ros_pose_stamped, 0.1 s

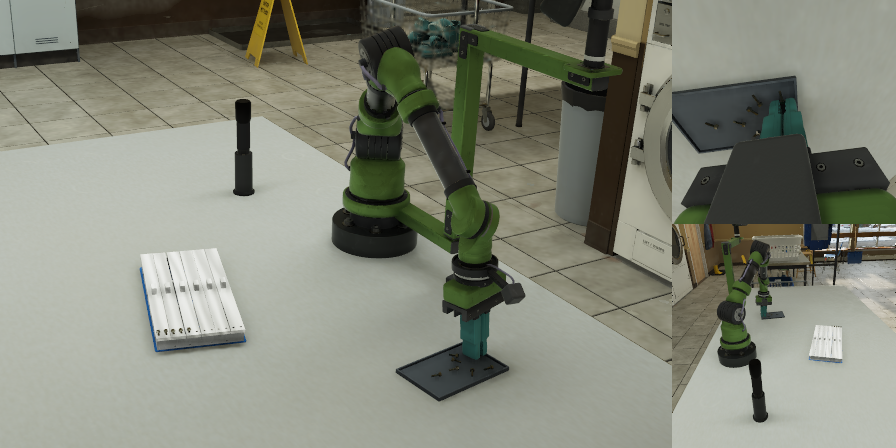R 98 447 778, -7 4 -100, -97 -21 6, 6. Camera 950 1445 1538, -47 -79 -40, -87 50 3
pose: {position: {x: 0.0982, y: 0.4473, z: 0.7780}, orientation: {x: 0.778, y: -0.627, z: -0.041, w: 0.007}}
gripper: {position: 0.0062}

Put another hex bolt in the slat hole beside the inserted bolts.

pose: {position: {x: 0.0982, y: 0.4473, z: 0.7810}, orientation: {x: 0.778, y: -0.627, z: -0.041, w: 0.007}}
gripper: {position: 0.0000}
